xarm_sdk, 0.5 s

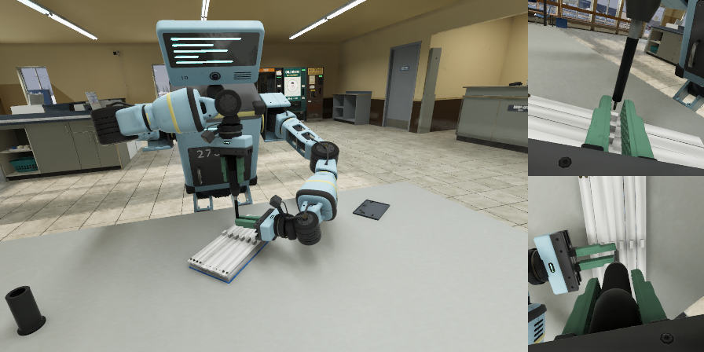R 469 0 232, 2 -1 -100, -59 -81 0, 34. L 475 10 93, -63 -77 -9, -77 64 -1, 12. Base. Camera 1173 -84 474, -92 23 -32, 25 97 -4
right.set_servo_cartesian([469.0, -0.3, 232.2, -179.9, -1.5, -35.8])
right.set_gripper_position(263)
left.set_servo_cartesian([474.7, 10.4, 93.4, -174.5, -85.1, -134.9])
left.set_gripper_position(95)
base.move(0.0, 0.0, 0.0)

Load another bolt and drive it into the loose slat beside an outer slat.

right.set_servo_cartesian([543.2, -43.2, 218.4, -179.6, -1.7, -35.9])
right.set_gripper_position(2)
left.set_servo_cartesian([475.7, 37.4, 78.0, -178.6, -71.5, -130.7])
left.set_gripper_position(69)
